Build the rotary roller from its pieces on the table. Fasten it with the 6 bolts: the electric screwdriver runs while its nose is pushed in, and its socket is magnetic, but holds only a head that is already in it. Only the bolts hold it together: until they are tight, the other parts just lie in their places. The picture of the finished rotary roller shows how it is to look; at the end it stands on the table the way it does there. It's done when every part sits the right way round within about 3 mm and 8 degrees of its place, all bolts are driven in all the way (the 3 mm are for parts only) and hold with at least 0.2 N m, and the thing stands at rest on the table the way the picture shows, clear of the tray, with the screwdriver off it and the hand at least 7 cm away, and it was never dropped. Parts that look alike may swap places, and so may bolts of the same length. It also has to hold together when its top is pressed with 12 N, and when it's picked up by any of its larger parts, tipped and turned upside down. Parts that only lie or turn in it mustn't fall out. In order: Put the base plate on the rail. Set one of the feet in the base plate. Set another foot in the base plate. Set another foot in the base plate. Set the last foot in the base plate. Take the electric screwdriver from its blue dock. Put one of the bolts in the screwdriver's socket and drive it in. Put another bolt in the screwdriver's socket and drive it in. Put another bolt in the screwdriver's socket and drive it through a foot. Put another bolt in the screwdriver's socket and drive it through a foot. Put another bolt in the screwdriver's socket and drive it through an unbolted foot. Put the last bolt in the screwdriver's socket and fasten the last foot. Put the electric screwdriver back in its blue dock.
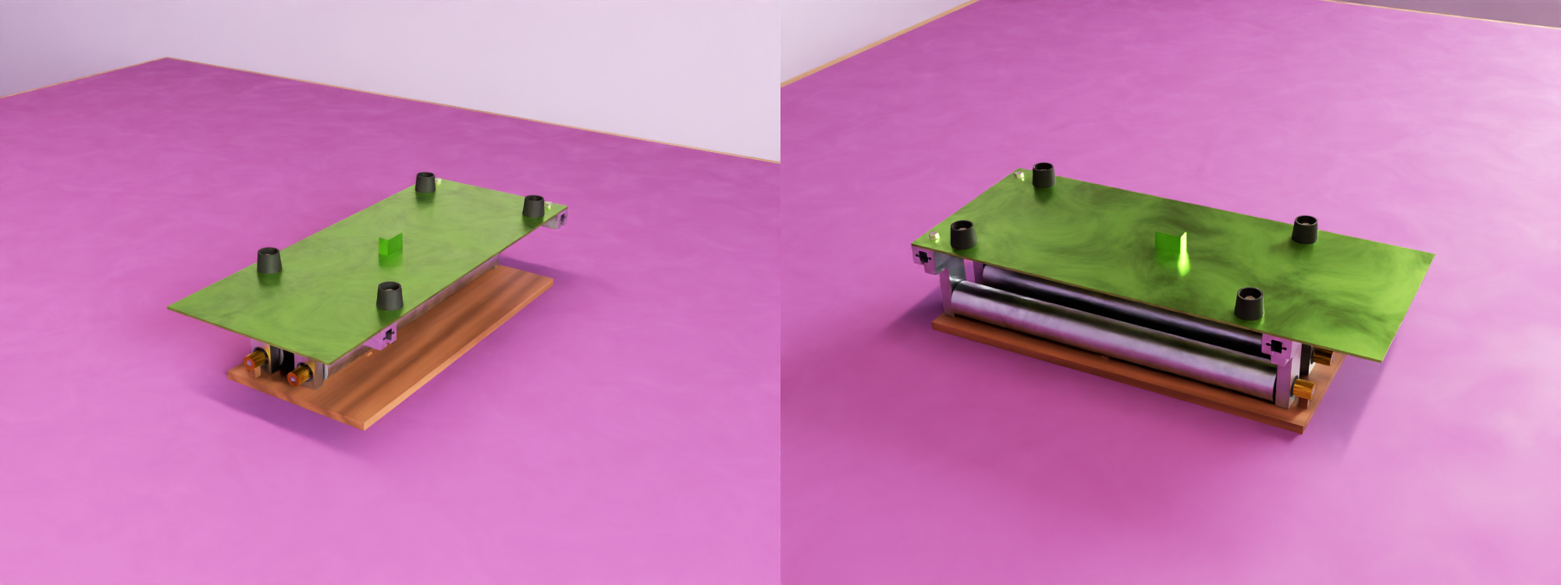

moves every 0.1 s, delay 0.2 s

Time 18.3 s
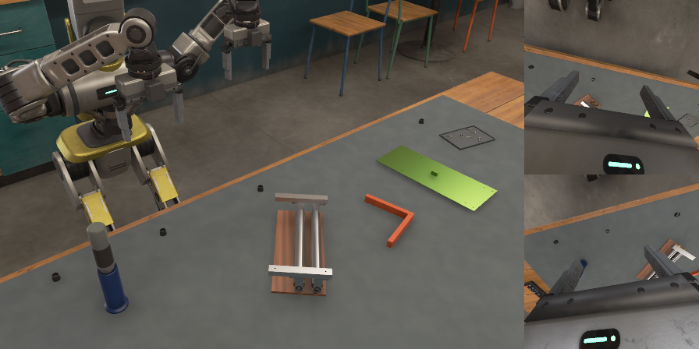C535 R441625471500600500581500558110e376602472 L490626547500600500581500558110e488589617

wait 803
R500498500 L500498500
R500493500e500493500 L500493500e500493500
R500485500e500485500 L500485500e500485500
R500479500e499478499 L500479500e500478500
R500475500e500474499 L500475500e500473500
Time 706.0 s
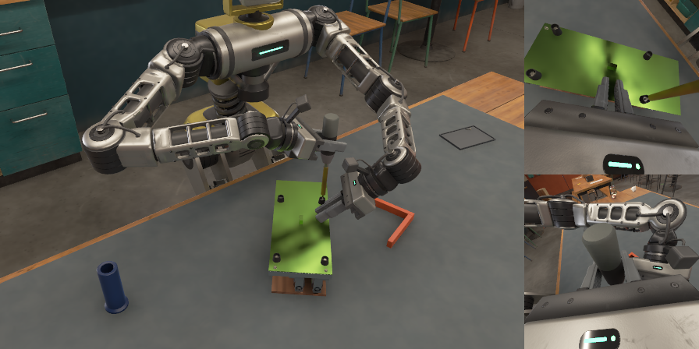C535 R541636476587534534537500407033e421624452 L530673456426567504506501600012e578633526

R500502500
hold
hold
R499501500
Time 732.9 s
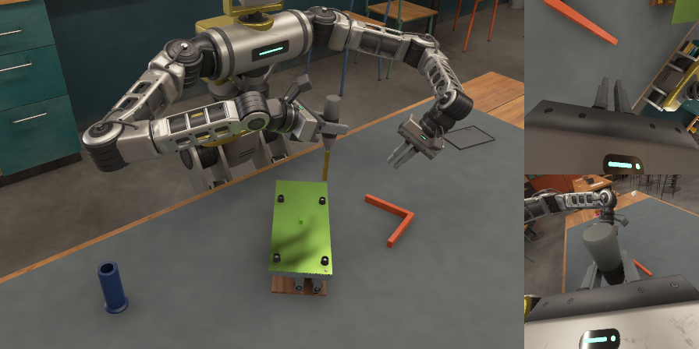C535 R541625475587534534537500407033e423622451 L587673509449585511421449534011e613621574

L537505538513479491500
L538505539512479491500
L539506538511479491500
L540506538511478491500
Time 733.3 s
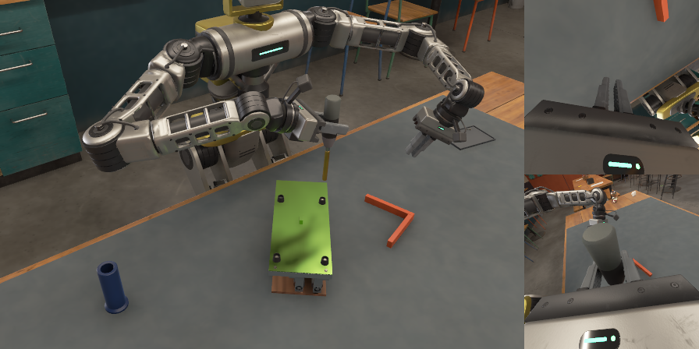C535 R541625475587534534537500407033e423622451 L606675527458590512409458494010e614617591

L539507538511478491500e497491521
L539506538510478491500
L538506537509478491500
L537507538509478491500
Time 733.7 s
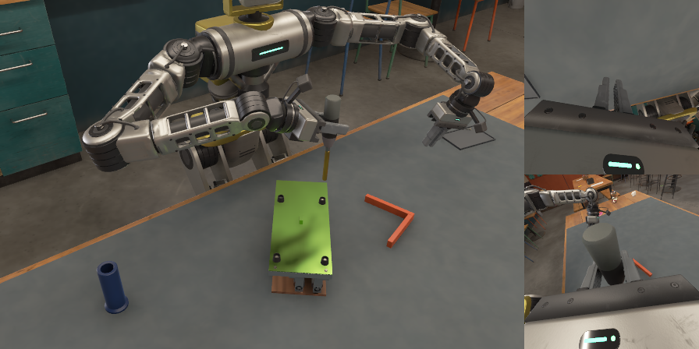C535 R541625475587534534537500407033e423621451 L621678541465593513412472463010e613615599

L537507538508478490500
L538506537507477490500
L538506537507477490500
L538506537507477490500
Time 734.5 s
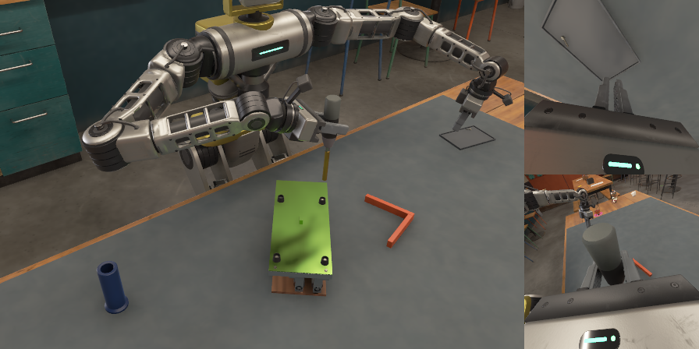C535 R541625475587534534537500407033e423621451 L654683573482597515454505411010e610613609

L526511526503484493500
L519512518502489494500
L511512510501494496500
L505509504
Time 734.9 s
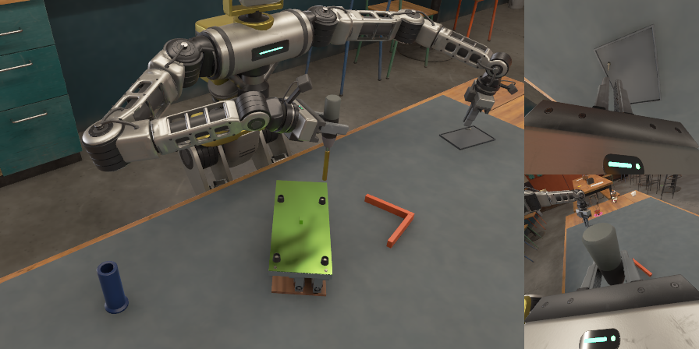C535 R541625475587534534537500407033e423621451 L667687585489598516481514403010e611615608

L502506501
L500502500500500500500
L500500500
hold
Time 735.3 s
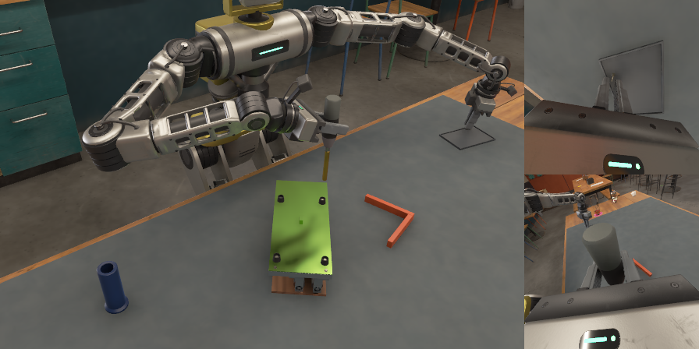C535 R541625475587534534537500407033e423621451 L670690587491598516485514402010e611616606

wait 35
L499502501501500500500
L499504501501500499500
L499505500501500499500
L499505501
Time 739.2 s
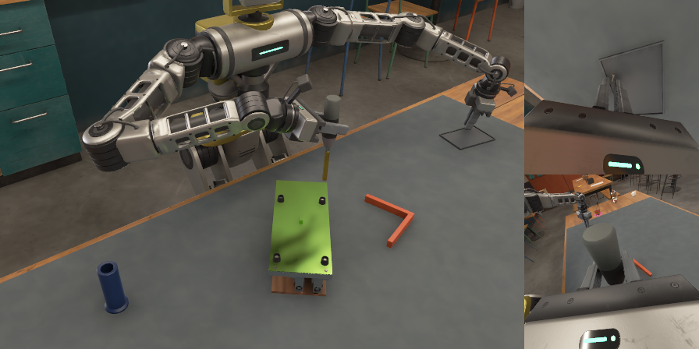C535 R541625475587534534537500407033e423621451 L669691587491598517485515402010e611616606

L499504500
L500503500
L500502500
hold
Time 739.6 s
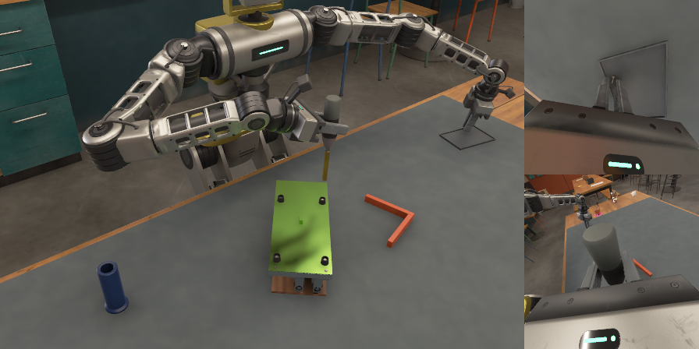C535 R541625475587534534537500407033e423621451 L669693587492598517486516402010e611617606

L500501500500500500497
hold
L500500502
hold
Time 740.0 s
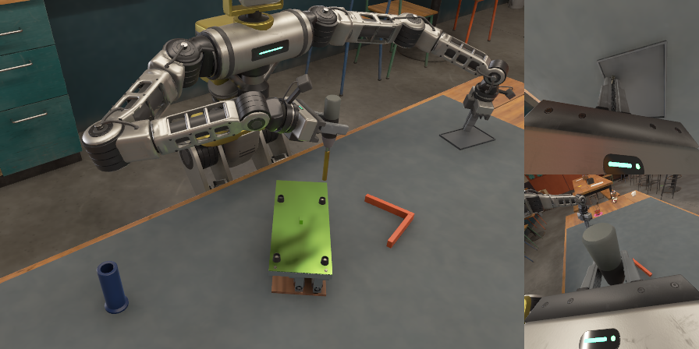C535 R541625475587534534537500407033e423621451 L669693587492598517486516402004e611617606

hold
hold
L500500499
L501500497
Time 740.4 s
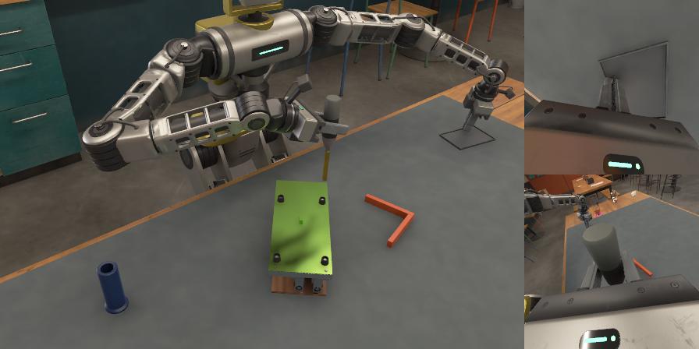C535 R541625475587534534537500407033e423621451 L669693587492598517486516402003e611617606

L503500494499500500500
L503500494497500500500
L502501495495500500500
L501501498493500501500
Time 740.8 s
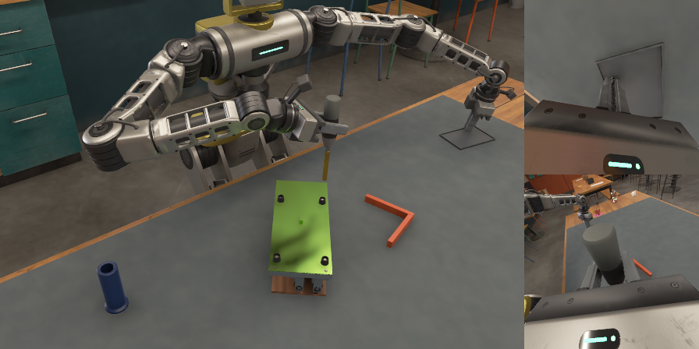C535 R541625475587534534537500407033e423621451 L670693586492598516486515402004e611617605

L501501499491500501500
L501501500492500501500
L500501500495500501500
L500501500497500500500
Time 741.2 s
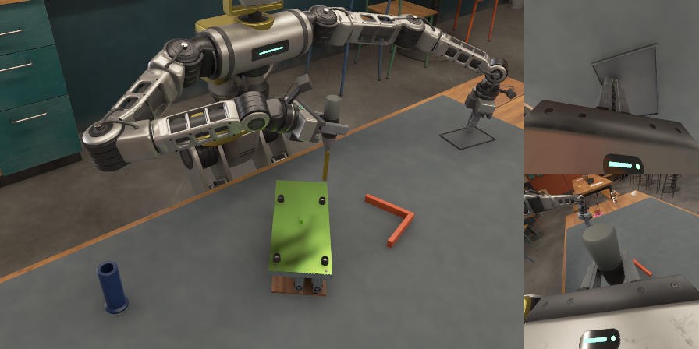C535 R541625475587534534537500407033e423621451 L670693585490599504485503401003e611618606

L500501500499500500500
hold
hold
hold
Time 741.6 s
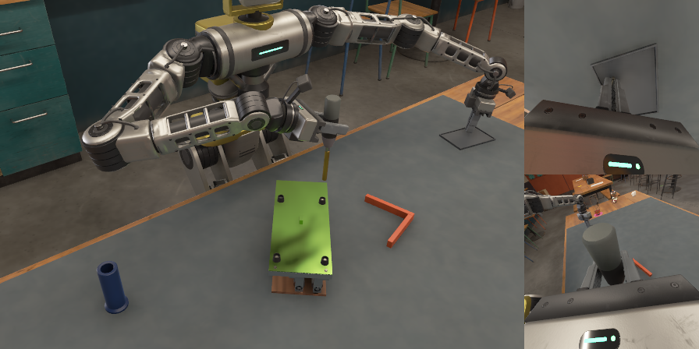C535 R541625475587534534537500407033e423621451 L670693585490599502485500401003e611618606

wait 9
L500501500500500500495
hold
hold
hold
hold
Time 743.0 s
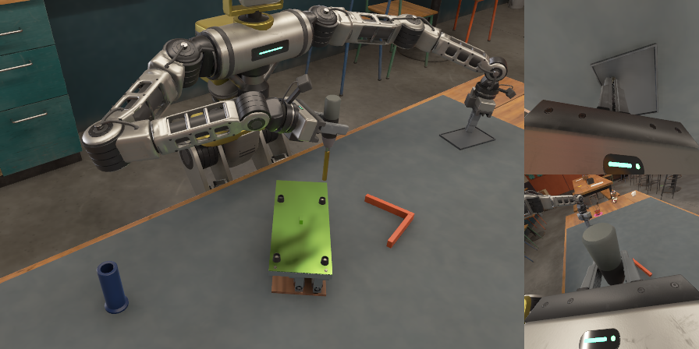C535 R541625475587534534537500407033e423621451 L670693585490599502485500401002e611618606

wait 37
R495499500 L500497500
R488499499500499500500 L499493500
R476499498500498499500 L496486498499502501500
R465500496500498500500 L491482495499504502500
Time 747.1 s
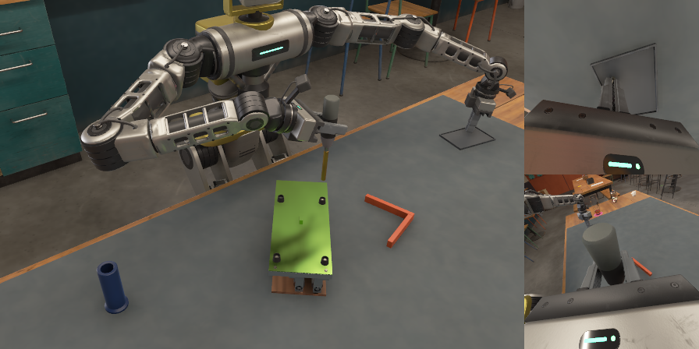C535 R540625475587534535537500407033e422621451 L670693585490599502485500401001e611618606

R455500495500497500500 L483482488498507503500
R450500494500496500500 L475485481496511505500
R453500495500496500500 L466489474494515507500
R461499496500497500500 L460493470492518508500
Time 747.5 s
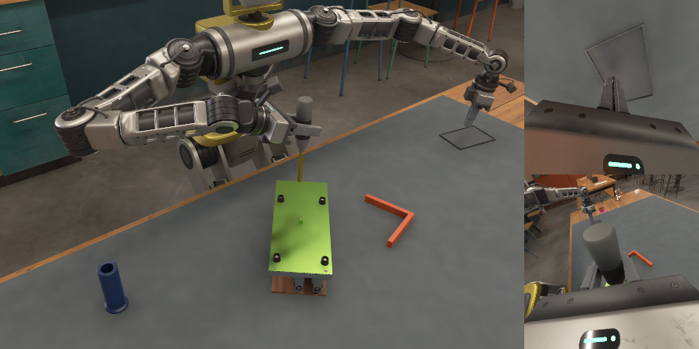C535 R524625474586534538540500408033e408618459 L665686581486599501478498403001e610615611

R472499497501498500500 L457495468491520509500
R482499498501498500500 L456495468490521509500
R491499499 L455495468490521508500
L455495468489520508500
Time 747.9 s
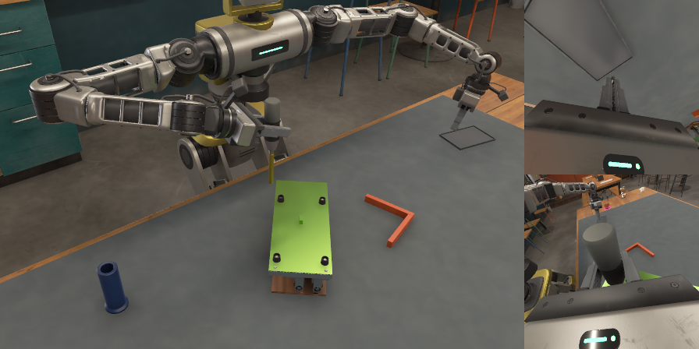C535 R508625473585533541544500410033e393605472 L645682567473596494450481416001e607612616

R499500500 L455497467488519508500
L455498466488519507500
L455497466487519507500e503500495
L454495467486519507500
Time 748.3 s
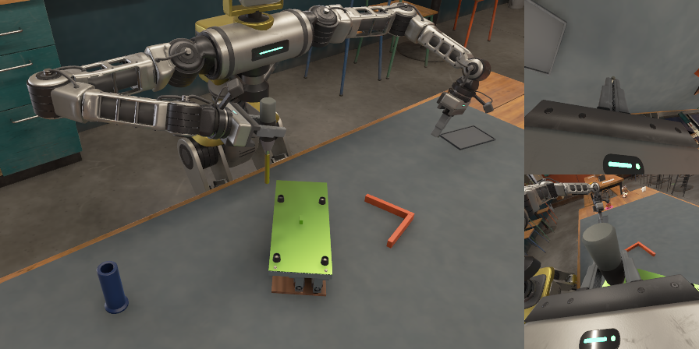C535 R507625473584534542544500410033e392604473 L628681555461592490433464435001e607612617

L455494467485518506500
L454495467485518506500
L455494467485517506500
L455495468484517505500
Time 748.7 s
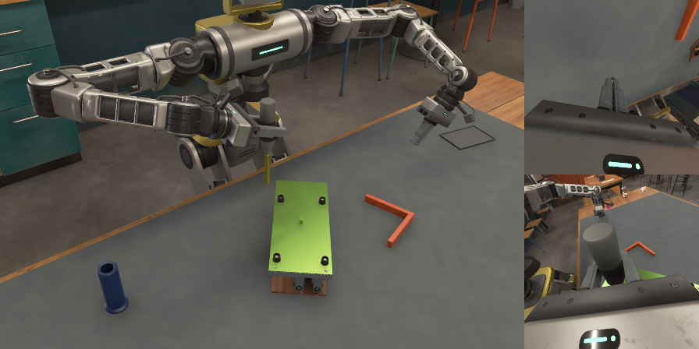C535 R507625473584534542544500410033e392604473 L608679541449585484423447464001e608613615

L455495468483516505500
L455494467483515505500e506507483
L455494468482515504500
L456494468481515503500
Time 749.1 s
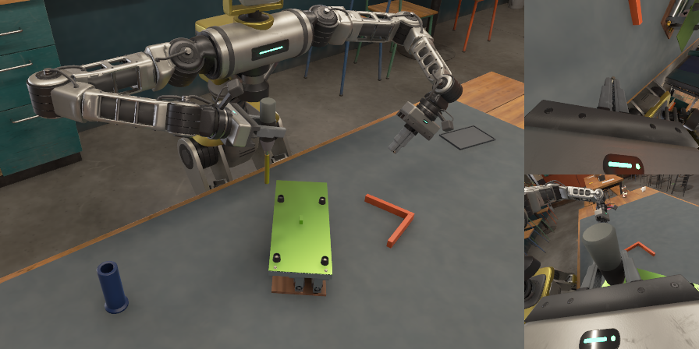C535 R507625473584534542544500410033e392604473 L588676528438576479423436498001e610617609

L456494468481514504500
L456494466481513504500
L456494466480513503500
L456494465480512503500
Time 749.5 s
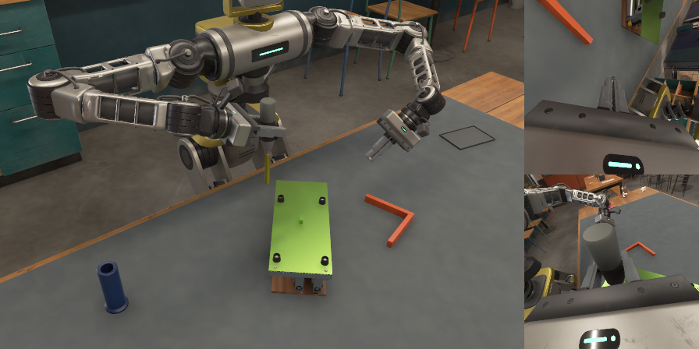C535 R507625473584534542544500410033e392605473 L568674514429565474430436532001e612621600

L456494465480511503500
L455494466479511502500
L456494466478510502500e492520466
L457495467478509502500
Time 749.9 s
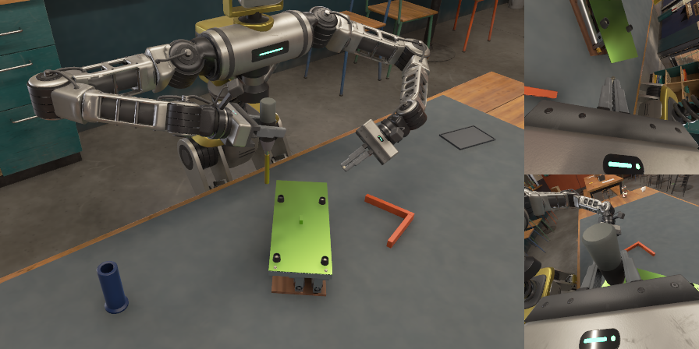C535 R507625473584534542544500410033e392605473 L549671499421553471442447562001e611630586

L457494468478508502500
L457493469478508502500
L457493470478507501500
L458494471479506501500
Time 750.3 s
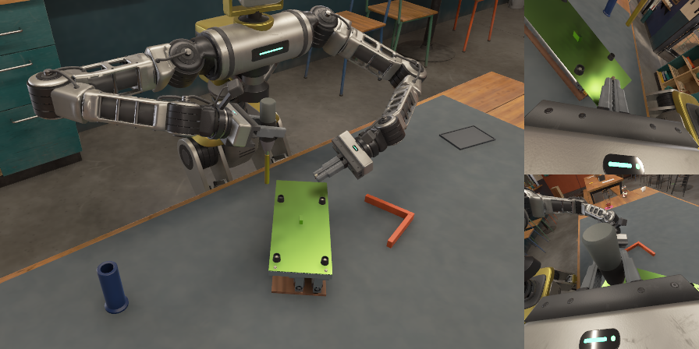C535 R507625473584534542544500410033e392605473 L527668484414538467455472585001e604642568

L460495473482505501500
L462496476486503501500
L469498481490502500500
L475499487495501500500
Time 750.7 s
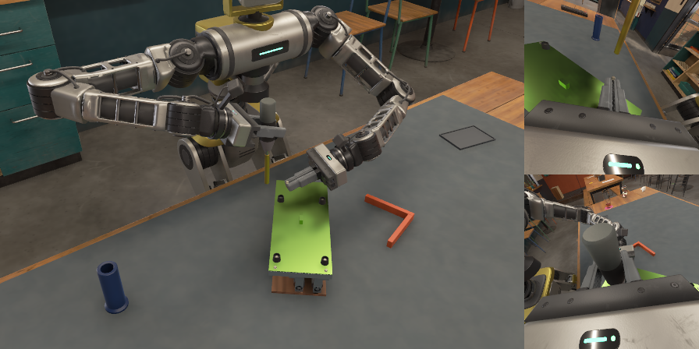C535 R507625473584534542544500410033e392605473 L509666473410527465463496593001e593651555

L483499492498500500500
L490498495
L496499497
hold
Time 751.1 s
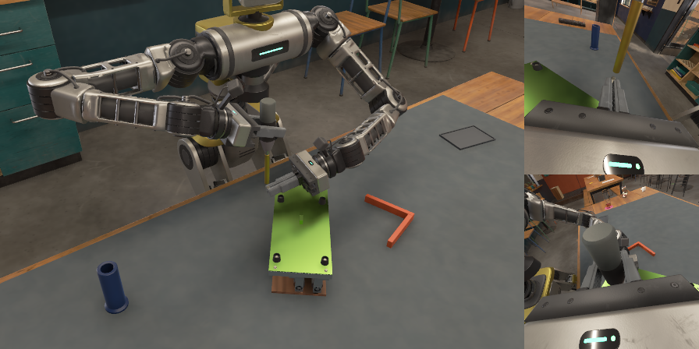C535 R507625473585534542544500410033e392605473 L501665469410525464463500593001e589652550

L500500500
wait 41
R500501500
R499503499
R499505498
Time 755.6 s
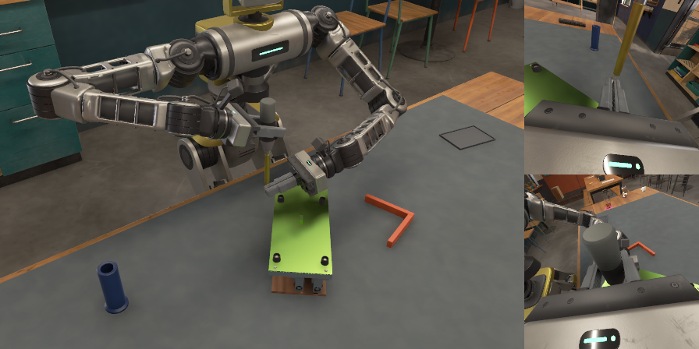C535 R507625473584534542544500410033e392605473 L501665469410525464463500593001e588652549

R499505497
R499504498
hold
R499500500
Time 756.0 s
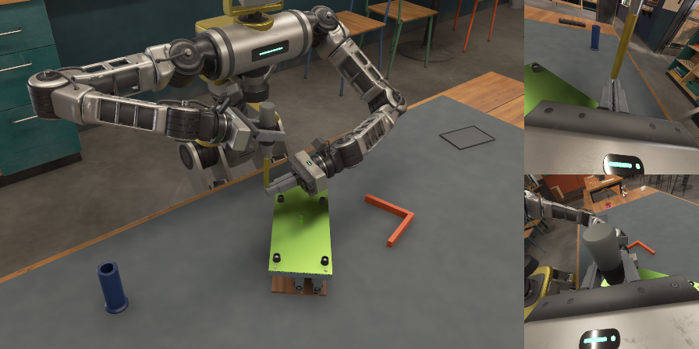C535 R507627472585533542544500410033e392605473 L501665469410525464463500593001e588652549

R500500499
R501500499
R502500500
R501499502499500500500
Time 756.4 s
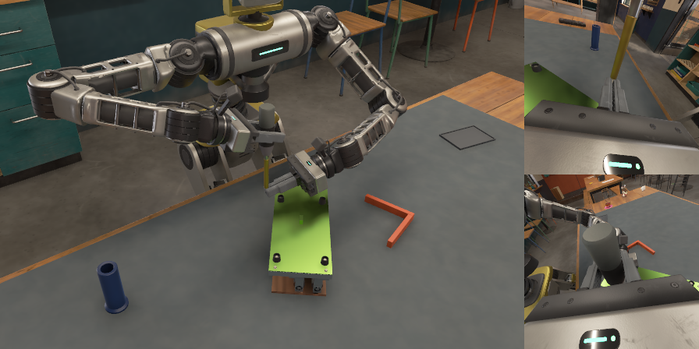C535 R507627471585533542544501410033e392605473 L500665469410525464463500593001e588652549

R500499502
R499499501
R498499500
R498499499
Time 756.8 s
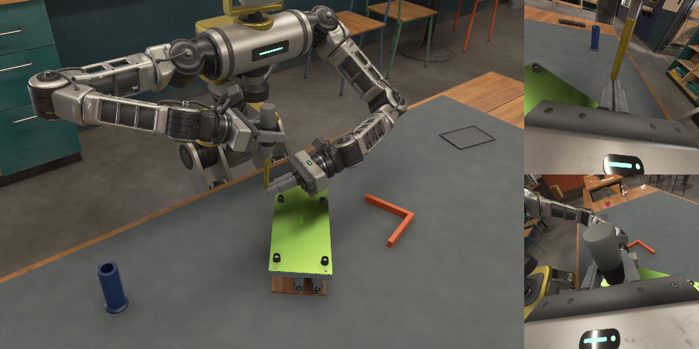C535 R507627472584534541544500410033e392605473 L501665469410525464463500593001e588652549

R499499499
R500500499
R501500500
hold
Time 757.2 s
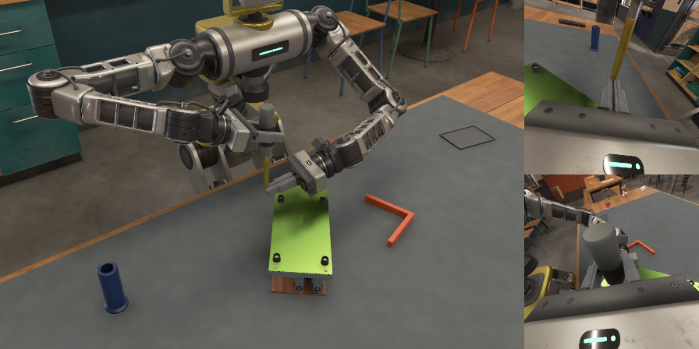C535 R507627472585533542544500410033e392605473 L500665469410525464463500593001e588652549

hold
hold
R500500500
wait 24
L500500500500500500514
hold
hold
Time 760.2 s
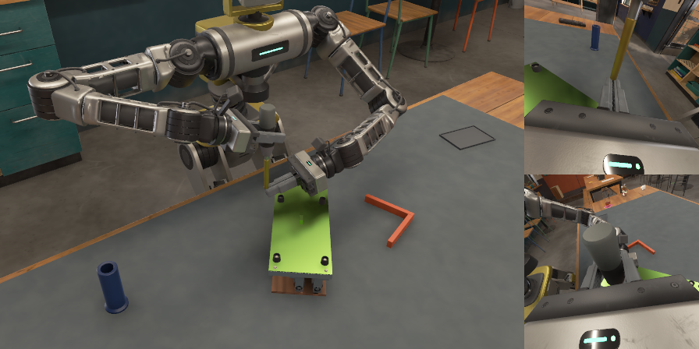C535 R507628472584534542544500410033e392605472 L501665469410525464463500593001e588652549

hold
hold
L502499502
L506498503
L511499506501500498503
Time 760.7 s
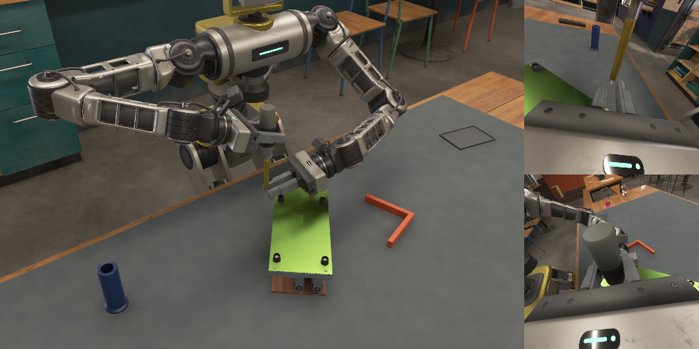C535 R507628472584534542544500410033e392605472 L501665469410525464463500593015e588652549

R500499500 L515500509502500495496
R502499502 L520503512504500489500
R506498505 L523505515507500484500e525464501
R511500509 L522509516509500481500
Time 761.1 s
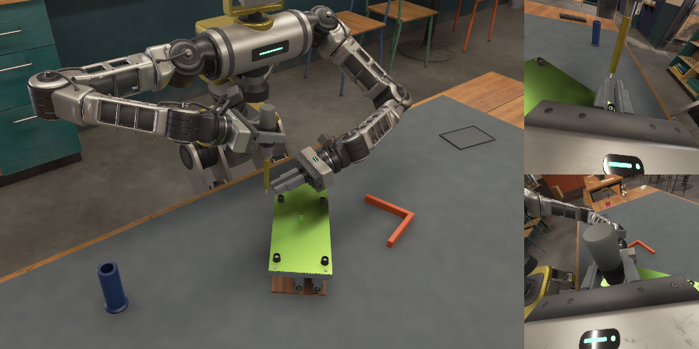C535 R507628472584534542544500410033e392605472 L507665472413534465463500593011e594647552

R515502512 L520512515509500479500
R516507512 L516513512508501482500
R515511511 L512512508506500486500
R510514508 L506511505504500492500
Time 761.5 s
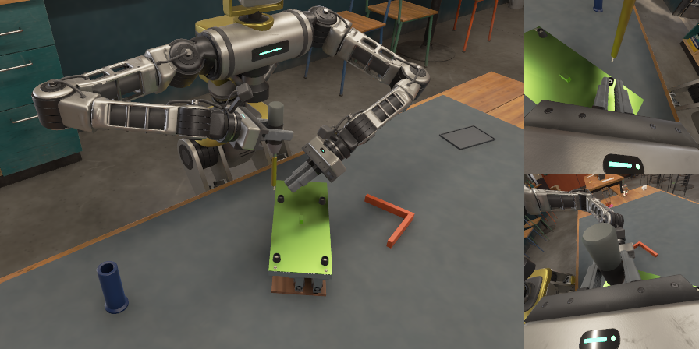C535 R512628476584534542544500410033e395609469 L515669478424558470463500593011e601634551

R505514505 L501507502
R501511502 L500504501500501499500
R500507500 L500501500
R500504500
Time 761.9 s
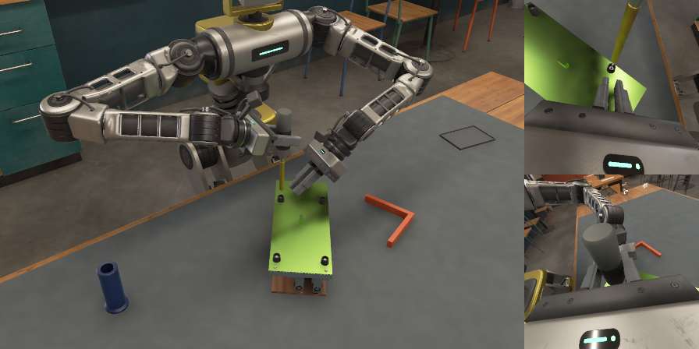C535 R516635479584534542544500410033e398614466 L517673479431567473463500593011e602630549

hold
hold
hold
hold
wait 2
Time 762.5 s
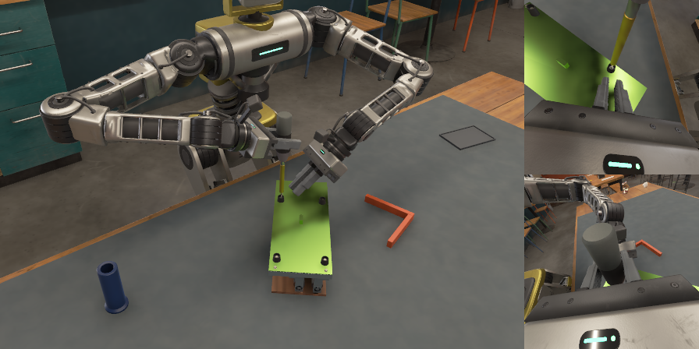C535 R516636479584534542544500410033e398614466 L517673479431567473464500593011e602630549

hold
hold
hold
hold
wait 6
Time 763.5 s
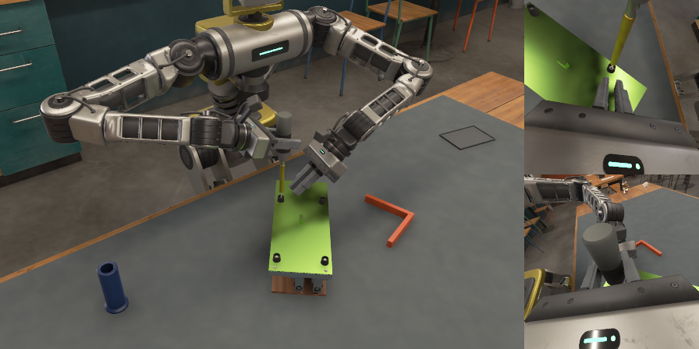C535 R516636479584534542544500410033e398614466 L517673479431567473464500593011e602630549

hold
hold
hold
hold
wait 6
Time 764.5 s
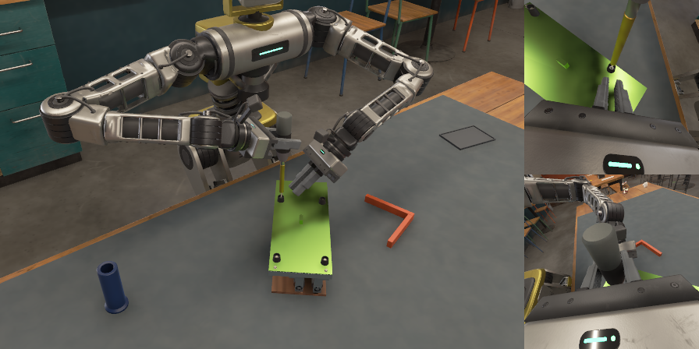C535 R516636479584534542544500410033e398614466 L517673479431567473464500593011e602630549

hold
hold
hold
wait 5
R499500500
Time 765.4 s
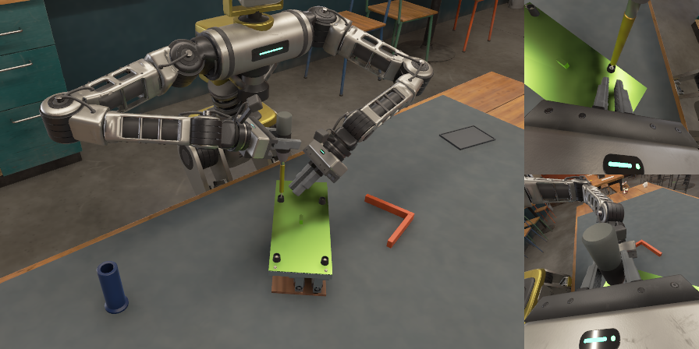C535 R516636479584534542544500410033e398614466 L517673479431567473464500593011e602630549

R499501500
R499502500
R500502500
R500502499
R500502500
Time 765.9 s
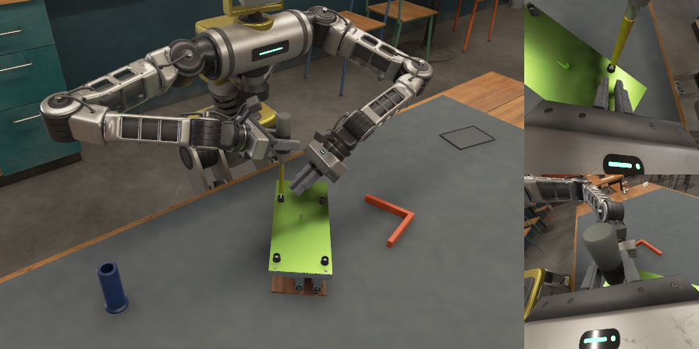C535 R516637479584534542544500410033e398614466 L517673479431567473464500593011e602630549

hold
R500501500
R499501500
R499502500
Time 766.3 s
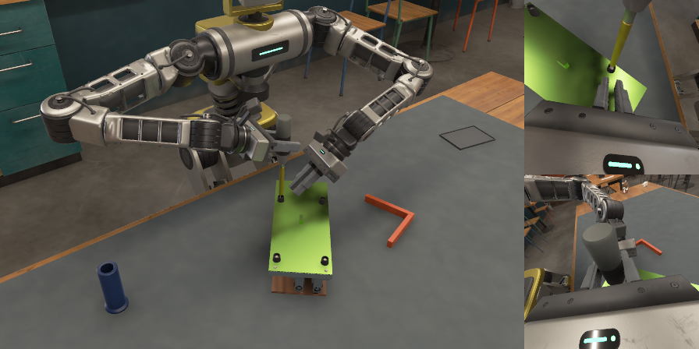C535 R516637478584534542544500410033e398615466 L517673479431567473464500593011e602630549

R500502500
R500502500
R500502500
R499502501
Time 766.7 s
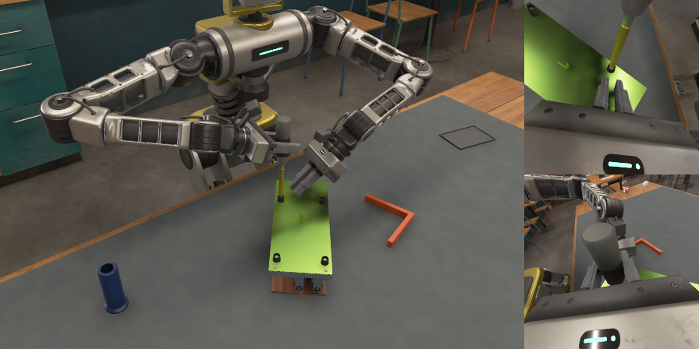C535 R516638478584534542544500410033e398615466 L517673479431567473464500593011e602630549

R500501501
R500500501
R500500501
hold
